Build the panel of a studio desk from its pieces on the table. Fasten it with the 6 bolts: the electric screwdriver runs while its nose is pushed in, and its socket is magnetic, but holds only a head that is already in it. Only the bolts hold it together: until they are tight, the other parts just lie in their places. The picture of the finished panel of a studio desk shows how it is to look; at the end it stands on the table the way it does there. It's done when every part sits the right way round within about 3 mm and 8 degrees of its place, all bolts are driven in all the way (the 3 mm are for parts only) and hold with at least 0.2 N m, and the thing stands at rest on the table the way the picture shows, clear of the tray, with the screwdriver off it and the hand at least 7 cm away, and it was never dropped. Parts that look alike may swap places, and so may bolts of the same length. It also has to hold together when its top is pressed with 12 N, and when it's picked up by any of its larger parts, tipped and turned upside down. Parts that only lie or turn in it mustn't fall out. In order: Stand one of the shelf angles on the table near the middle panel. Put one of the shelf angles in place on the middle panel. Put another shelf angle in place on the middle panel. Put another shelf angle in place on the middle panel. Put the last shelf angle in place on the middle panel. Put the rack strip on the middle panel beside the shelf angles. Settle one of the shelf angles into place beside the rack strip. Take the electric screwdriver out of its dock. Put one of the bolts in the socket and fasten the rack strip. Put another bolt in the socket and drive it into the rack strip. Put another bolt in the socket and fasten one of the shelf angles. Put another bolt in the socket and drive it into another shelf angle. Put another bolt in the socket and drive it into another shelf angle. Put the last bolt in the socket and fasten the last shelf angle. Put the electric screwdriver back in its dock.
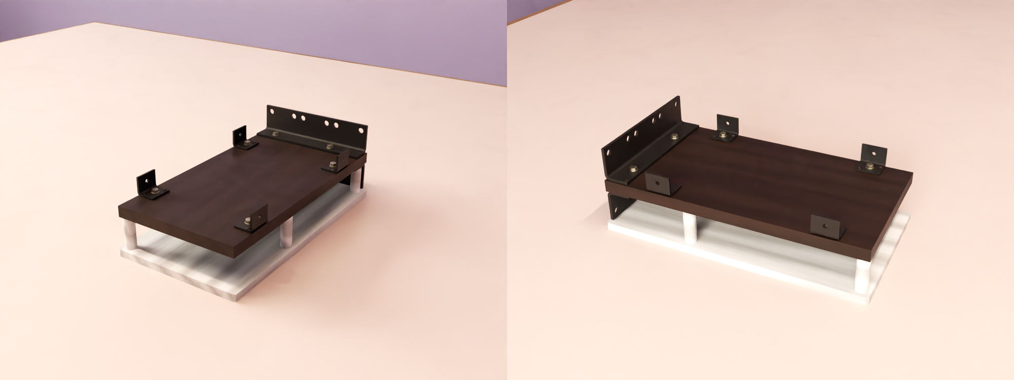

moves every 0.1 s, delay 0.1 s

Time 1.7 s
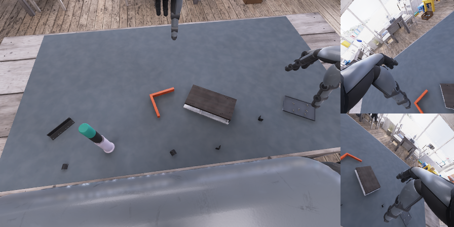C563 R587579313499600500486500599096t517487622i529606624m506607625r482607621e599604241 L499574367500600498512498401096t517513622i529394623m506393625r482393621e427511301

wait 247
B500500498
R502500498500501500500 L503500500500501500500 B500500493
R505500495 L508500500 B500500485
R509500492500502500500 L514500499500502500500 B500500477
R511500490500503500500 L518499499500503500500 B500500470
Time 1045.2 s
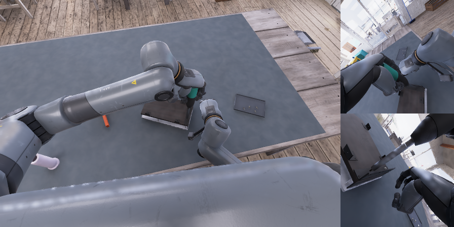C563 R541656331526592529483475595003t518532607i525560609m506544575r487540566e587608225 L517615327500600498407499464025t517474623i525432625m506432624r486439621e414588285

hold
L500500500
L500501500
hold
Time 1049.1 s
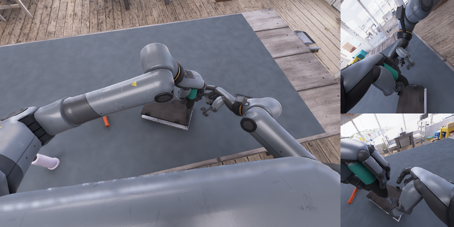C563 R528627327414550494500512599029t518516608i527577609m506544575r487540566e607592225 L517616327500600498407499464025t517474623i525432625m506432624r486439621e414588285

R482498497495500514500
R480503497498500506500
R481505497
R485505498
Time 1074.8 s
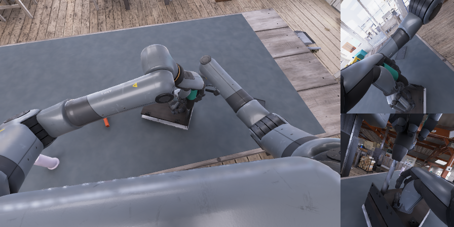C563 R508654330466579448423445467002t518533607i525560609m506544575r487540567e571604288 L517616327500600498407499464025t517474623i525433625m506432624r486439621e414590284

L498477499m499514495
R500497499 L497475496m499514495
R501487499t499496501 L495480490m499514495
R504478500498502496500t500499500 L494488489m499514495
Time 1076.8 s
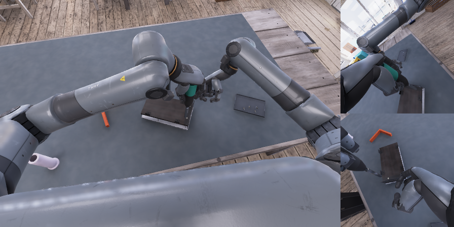C563 R541634334491562422445562556003t517532608i525560609m506544575r487540567e603590279 L514606323500600498407499464025t517474623i525433625m506432624r486439621e412587285

R522501501498524481500 Lm499514495
R522501501499525481500 Lm499514495
R522503501500525482500 Lm499514495
R521504501501525483500 Lm499514495
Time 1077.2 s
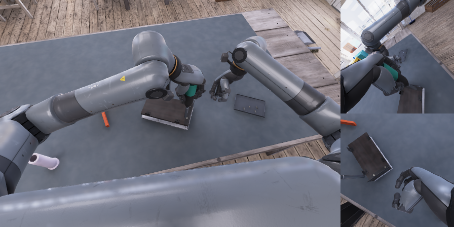C563 R551635335480564426488573567003t517532608i525560609m506544575r487540567e608586274 L514606323500600498407499464025t517474623i525433625m506432624r486439621e412587285

R522506500502526483500 Lm499514495
R523507499503526483500 Lm499514495
R522507499504526484500 Lm499514495
R521508499505526485500
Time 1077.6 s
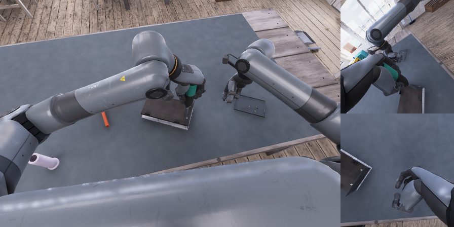C563 R560639336470574440533568566003t517532608i525560609m506544575r487540567e612584269 L514606323500600498407499464025t517474623i525433625m506432624r486439621e412587285

R520509499506526485500
R520510499507526485500
R520511499509526486500
R520512499510526486500
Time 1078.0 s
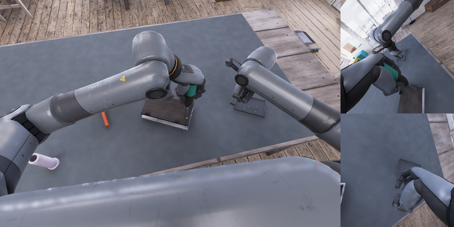C563 R569644336467586461570550551003t517532608i525560609m506544575r487540567e614585263 L514606323500600498407499464025t517474623i525433625m506432624r486439621e412587285

R520512499510526486500
R519513499511526487500e498506492
R518514500512525487500
R518514500513524487500
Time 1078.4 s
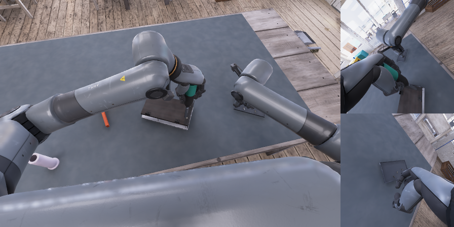C563 R578649337475596488593527524003t517532608i525560609m506544575r487540567e613587259 L514606323500600498407499464025t517474623i525433625m506432624r486439621e412587285

R518514499514524487500
R518515498515524487500
R518517499516524487500
R515518500514521488500
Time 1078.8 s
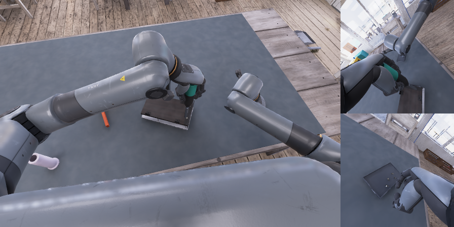C563 R587656338495599516599506492003t517532608i525560609m506544575r487540567e608594255 L514605323500600498407499464025t517474623i525433625m506432624r486439621e412587285

R510519499510514491500
R505516499506508495500e494506501
R502508499
hold
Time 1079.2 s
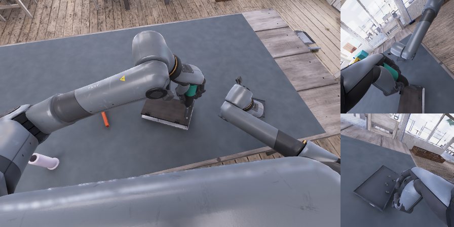C563 R590662338507596525597499478003t517532608i525560609m506544575r487540567e605597255 L514606323500600498407499464025t517474623i525433625m506432624r486439621e412587285

hold
hold
hold
hold
hold
Lm499514494
Lm499514494
hold
Lm499514495
Lm499514495
Lm499514495
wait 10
Lm499514494
Lm499514494
hold
Lm499514495
Lm499514495
Lm499514495
hold
R501501504500503500500 Lm499514494
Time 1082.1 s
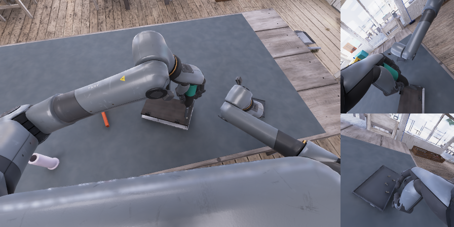C563 R590662338506597525598499478003t517532608i525560609m506544575r487540567e605597255 L514606323500600498407499464025t517474623i525433625m506432624r486439621e412587285

R501504512500507500500 Lm499514494
R501506514500508500500
R502507512500507500500 Lm499514495
R502507507500505500500 Lm499514495
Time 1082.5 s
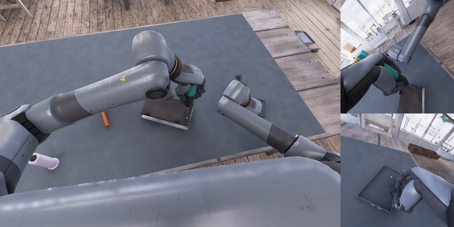C563 R591665343509597524595499468003t517532608i525560609m506544575r487540567e601600260 L514606323500600498407499464025t517474623i525433625m506432624r486439621e412587285

R501507503 Lm499514495
R501505500
R500502499500500500500 Lm499514494
Lm499514494
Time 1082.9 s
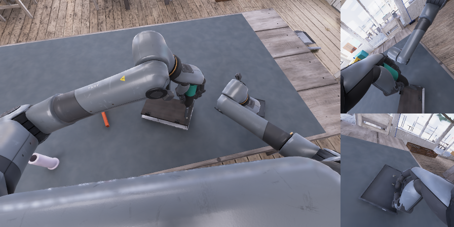C563 R591667344509597524594499466003t517532608i525560609m506544575r487540567e599601262 L514606323500600498407499464025t517474623i525433625m506432624r486439621e412587285

R500500500 Lm499514494
Lt505461483m499514495
Lm499514495
Lm499514495
Lt506461483m499515494
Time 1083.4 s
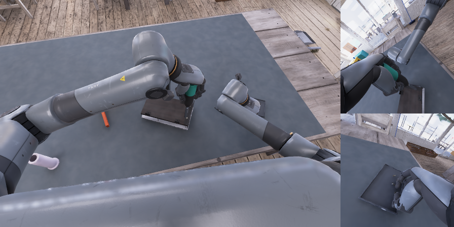C563 R592667344509597524594499466003t517532608i525560609m506544575r487540567e599601262 L514606323500600498407499464025t517474623i525433625m506431624r486439621e412587285

Lm499515494
Lm499515494
Lm499515494
Lm499515494
Lm499515494
Lm499515494
Lm499515494
Lm499515494
R499500499 Lm499515494
Lm499515494
R500501499 Lm499515494
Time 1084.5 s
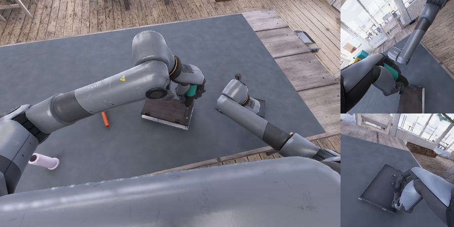C563 R591667343509597524594499466003t517532608i525560609m506544575r487540567e599601262 L514606323500600498407499464025t517474623i525433625m506432624r486439621e412587285

Lm499515494
R500502499 Lm499515494
Lm499515494
R500502500 Lm499515494
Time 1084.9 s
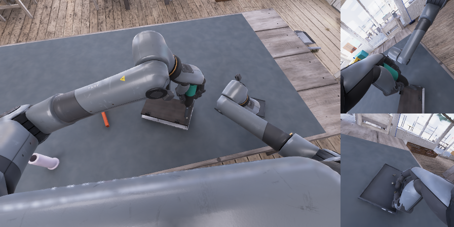C563 R592668343509597524594499466003t517532608i525560609m506544575r487540567e599601261 L514606323500600498407499464025t517474623i525433625m506432624r486439621e412587285

R500502500 Lm499515494
R500502500 Lm499515494
R500502499 Lm499515494
R500503499 Lm499515494
R500500500 Lm499515494
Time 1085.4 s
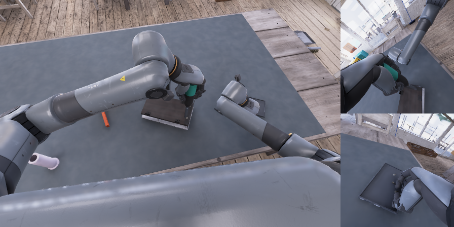C563 R592669343509597524594500466003t517533607i525560609m506544575r487540567e599602262 L514606323500600498407499464025t517474623i525433625m506432624r486439621e412587286

Lm499515494
Lm499515494
R500500499t501500500 Lm499515494
Lm499515494
Lt507461483m499515494
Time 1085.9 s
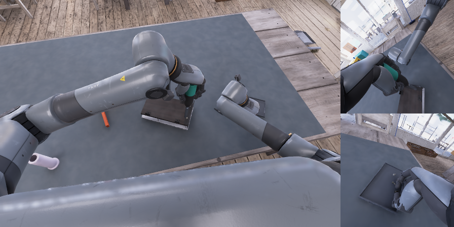C563 R591669343509597524594499466003t518533607i525560609m506544575r487540567e599602261 L514606323500600498407499464025t517474623i525433625m506432624r486439621e412587285

Lm499515494
Rt500504500i500496500 Lm499515494
Ri499495500
Rt499504500 Lt505461483
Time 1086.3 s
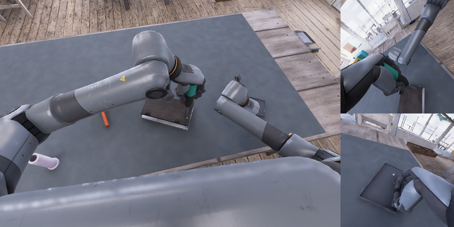C563 R591669343509597524594499466000t518535607i525557609m506544575r487540567e599602261 L514606323500600498407499464025t518474623i525432625m506432624r486439621e412587285

Rt499503500i499495500
Rt500503500i500495500
Rt500503500
Rt500503500
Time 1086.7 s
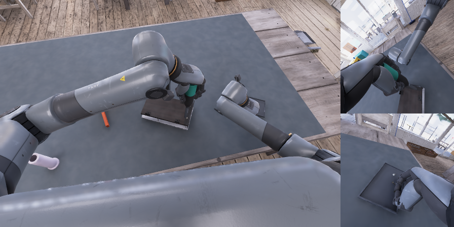C563 R591669343509597524594499466000t517539607i524552609m506544575r487540567e599602261 L514606323500600498407499464025t518474623i525433625m506432624r486439621e412587285

Rt500501500
Ri500497498m500500498r500500499
Rt501500499m500500497r500500497
Rt501501499
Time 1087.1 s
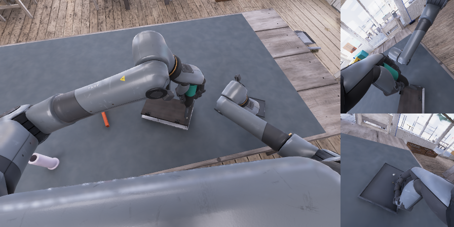C563 R591669343509597524594499466000t517539607i524551609m506544574r487540566e599602261 L514606323500600498407499464025t518474623i525433625m506432624r486439621e412587285

Rt501502499i500496498m500500497r500500497e483515489
Rt501504499m500500497r500500497 Lt504461483
Rm500500497r500500497
Rm500500497r500500497 Lm499514494
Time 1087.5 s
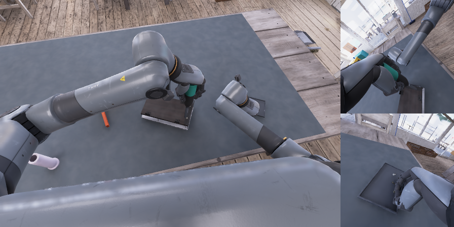C563 R592669343509597524594499466000t517539607i524551609m506544570r487540562e595605259 L514606323500600498407499464025t517474623i525433625m506432624r486439621e412587285

R500501500m500500497r500501498 Lm499514494
Rr500501498 Lt506461483m499515494
Lm499515494
Lm499515494
Lm499515494
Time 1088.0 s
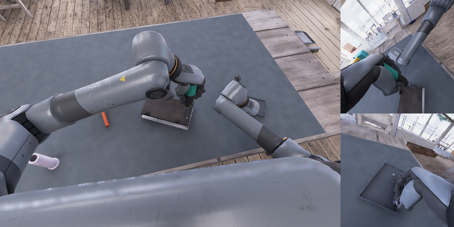C563 R592669343509597524594499466000t517540607i524551609m506544567r487541559e595605259 L514606323500600498407499464025t517474623i525433625m506432624r486439621e412587285

Lm499515494
Lm499515494
Lm499515494
Lm499515494
Lm499515494
Lm499515494
Lm499515494
Ri500496497 Lm499515494
Lm499515494
Lm499515494
Lm499515494
Lt507461483m499515494
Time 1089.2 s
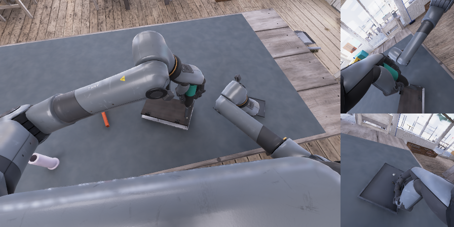C563 R592669343509597524594499466000t517540607i524551609m506544567r487541559e595605259 L514606323500600498407499464025t517474623i525433625m506432624r486439621e412587285

Lm499515494
Lm499515494
Lm499514494
Lt505461483m499514494
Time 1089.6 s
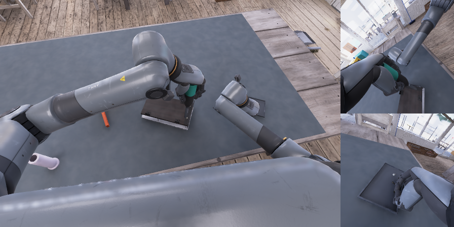C563 R592669343509597524594499466000t517540607i524551609m506544567r487541559e595605259 L514606323500600498407499464025t518474623i525432625m506432624r486439621e412587285

hold
Rt501503499
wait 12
Lm499514495
Lt505461483m499514495
hold
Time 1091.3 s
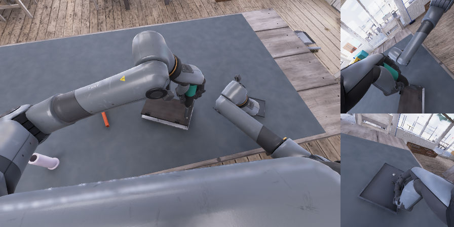C563 R591669343509597524594499466000t517540607i524551609m506544567r487541559e595605259 L514606323500600498407499464025t518474623i525433625m506432624r486439621e412587285

Lm499514494
Lm499515494
Lm499515494
hold
Lm499514494
Lm499514494
Lm499515494
Lm499514494
Lm499514494
Lm499514494
Lm499514494
Lm499514494
Lm499514494
Lm499514494
Lm499514494
Lm499514494
Lm499514494
Lm499514494
R500498500 Lm499514494
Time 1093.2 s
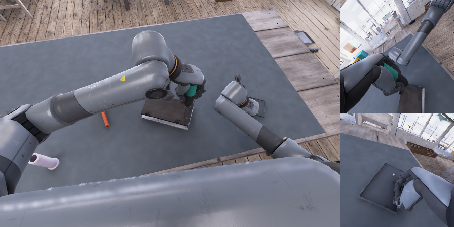C563 R591669343509597524594499466000t517540607i524551609m506544567r487541559e595605259 L514606323500600498407499464025t517474623i525433625m506432624r486439621e412587285

R500489500 Lm499514494
R499480500502498501500
R495476500506492504500
R491475500511486507500
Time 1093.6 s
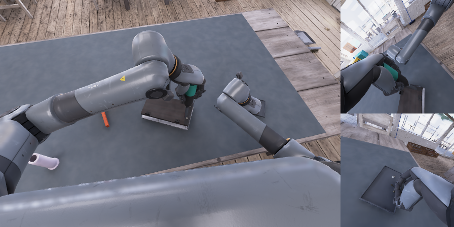C563 R590662343505596528596503471000t517540607i524551609m506544567r487541559e598604255 L514606323500600498407499464025t517474623i525433625m506432624r486439621e412587285

R489475501515482509500e525483468
R487476501517479511500
R485477501518477513500
R484480499517477514500
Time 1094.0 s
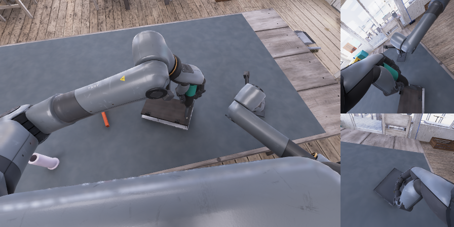C563 R584651344479585548597522504000t517540607i524551609m506544567r487541559e608595240 L514606323500600498407499464025t517474623i525433625m506432624r486439621e412587285

R482483495516477515500e518472464
R479486492515477516500
R477490490513477518500
R476494488511477519500
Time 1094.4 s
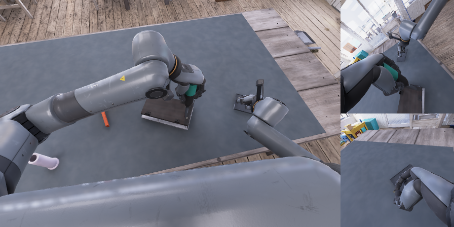C563 R574644341443565551582539542000t517540607i524551609m506544567r487541559e614584226 L514605323500600498407499464025t517474623i525433625m506432624r486439621e412587286

R474496486510477520500
R471499483508477521500 L504498499500497500500m499514495
R469503480506477521500 L515495497500488500500m499514495
R468507477504478521500 L526492494500479500500m499514494
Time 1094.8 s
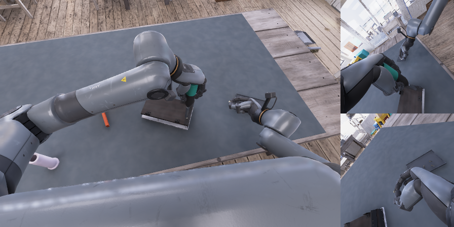C563 R560642333413537532548552571000t517540607i524550609m506544567r487541559e620574227 L517605322500600497410499456025t517474623i525433625m506432624r486439621e415588286

R467509475502478522500 L533490492500474500500m499515494
R467512474500478522500e509489548 L535490492500474500500m499515494
R469514474499479520500 L530494492500478500500m499515494
R469515473498479518500 L522499491500483500500m499515494
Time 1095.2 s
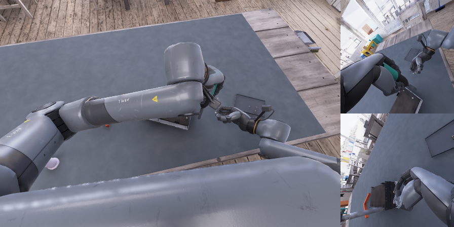C563 R544646321400506502505559581000t517540607i524550609m506544567r487541559e623570244 L530602319500600497432498427025t517474623i525433625m506432624r486439621e431590291

R472513477498482515500 L512504490500491500500m499515494
R479509483499487511500 L504507492m499514494
R489505491500493505500 L500505495m499514494
Lm499515494
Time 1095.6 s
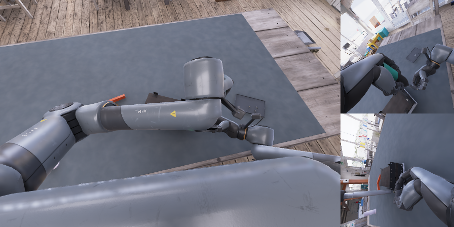C563 R536650313402489483480559578000t517540607i524550609m506544567r487541559e620577253 L534604315500600497438498422025t517474623i525433625m506432624r486439621e435592290

R499500500500499500500 Lm499515494
R500500500 Lm499514494
Lm499514494
Lm499514494
Lm499515494
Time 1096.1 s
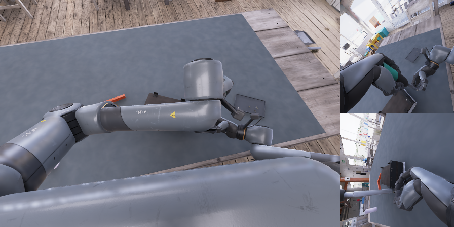C563 R536650313402489482479559578000t517540607i524550609m506544567r487541559e620577253 L534604315501600497438498422025t517474623i525433625m506432624r486439621e435592290

Lm499515494
Lm499514494
Lm499514494
Lm499514494
Lm499514494
Lm499514494
Lm499514494
Lm499514495
Lm499514495
Lm499515494
Lm499515494
Lm499515494
Lm499515494
Lm499515494
Lm499515494
Lm499515494
Lm499515494
Lm499515494
Lm499515494
Lm499515494
Lm499515494
Lm499515494
Lm499515494
Lm499515494
Lm499515494
Lm499515494
Lm499515494
Lm499515494
Lm499515494
Lm499515494
Lm499515494
Lm499515494
Lm499515494
Lm499515494
Lm499515494
Lm499515494
L499499499m499515494
L499501498m499515494
Lm499515494
L500501498m499515494
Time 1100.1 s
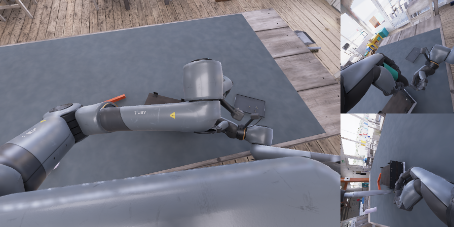C563 R536650313402489482479559578000t517540607i524550609m506544567r487541559e620577253 L533605315500600497438498422025t517474623i525433625m506432624r486439621e435592290

L500501499m499515494
L500501499m499515494
L499501499m499515494
Lm499515494
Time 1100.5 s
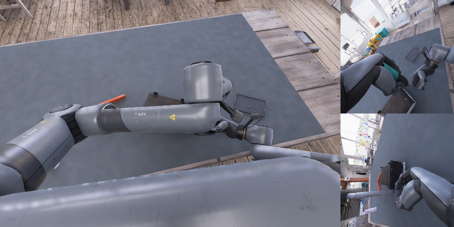C563 R536650313402489482479559578000t517540607i524550609m506544567r487541559e620577253 L533606314500600497438498422025t517474623i525433625m506432624r486439621e435592290

L500500500m499515494
L500501500m499515494
L500501500m499515494
L500501500m499515494
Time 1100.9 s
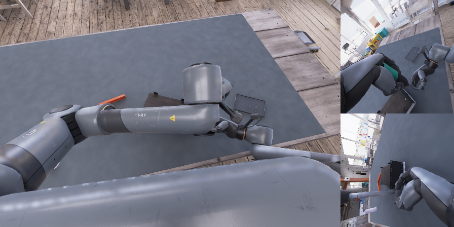C563 R536650313402489482479559578000t517540607i524550609m506544567r487541559e620577253 L533607314501600497438498422025t517474623i525433625m506432624r486439621e434593289

L500501500m499515494
Rt501502499 L499501499m499515494
L499502499m499515494
L499502500m499515494
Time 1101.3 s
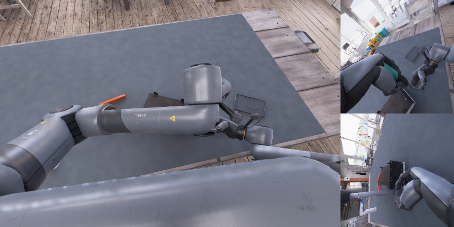C563 R536650313402489482479559578000t516541607i524550609m506544567r487541559e620577253 L533607314501600497438498422025t517474623i525433624m506432624r486439621e434593289

L500498500m499515494
Lm499515494
Lm499515494
Lm499515494
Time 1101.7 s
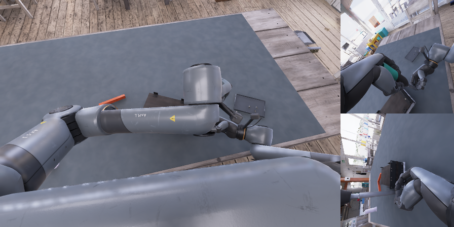C563 R536650313402489482479559578000t516541607i524550609m506544567r487541559e620577253 L533607314500600497438498422025t517474623i525433625m506432624r486439621e435593289

Lm499515494
Lm499515494
Lm499515494
Lm499515494
Lm499515494
L500499500500503500500m499515494
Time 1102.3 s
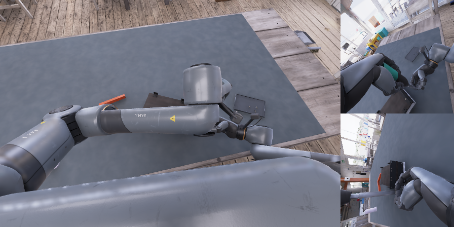C563 R536650313402489482479559578000t516541607i524550609m506544567r487541559e620577253 L533607314500600497438498422025t517474623i525433625m506432624r486439621e435593289

L500499500500510500500m499515494
L498499499501516499500m499515494
L498499500500518499500m499515494
L499500500500519500500m499515494
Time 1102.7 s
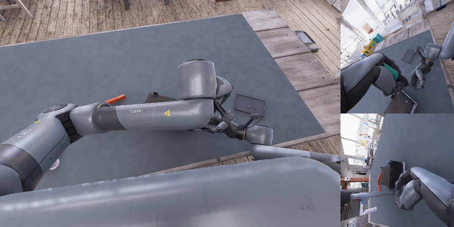C563 R536650313402489482479559578000t516541607i524550609m506544567r487541559e620577253 L533607315500600497423498436025t517474623i525433625m506432624r486439621e430591290

L500499501500519500500m499515494
L500499500500518500500m499515494
L499499500500518499500m499515494
L498499500500518499500m499515494
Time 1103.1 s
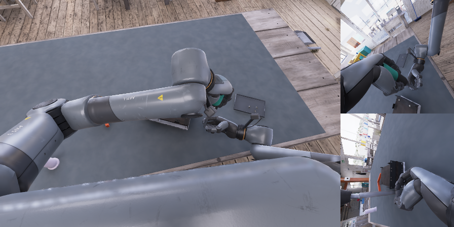C563 R536650313402489482479559578000t516540607i524550609m506544567r487541559e620577253 L534607315500600497408498460025t517474623i525433625m506432624r486439621e427588292

L499500500500518500500m499515494
L500500500500518500500m499515494
L500499500500518500500m499515494
L499499500500518500500m499515494
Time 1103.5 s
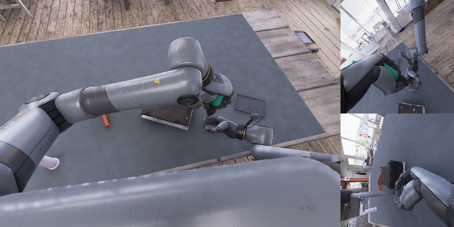C563 R536650313402489482479559578000t517540607i524550609m506544567r487541559e620577253 L534607316499600497401499487025t517474623i525433625m506432624r486439621e426584294

L499499501499518500500m499515494
L500499501499518500500m499515494
L500500500500518500500m499515494
L500500500500518500500m499515494
